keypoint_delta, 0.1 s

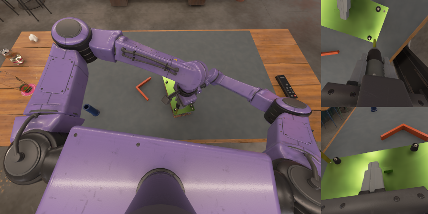R 117 642 346, -85 48 -21, -24 0 97, 0. L 93 500 216, -1 100 0, 38 0 -93, 33. Base. Camera 730, 0 93 36, 100 0 0

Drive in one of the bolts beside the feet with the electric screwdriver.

R500503500502502496500502505 L500503501497500510504500491 B500500500
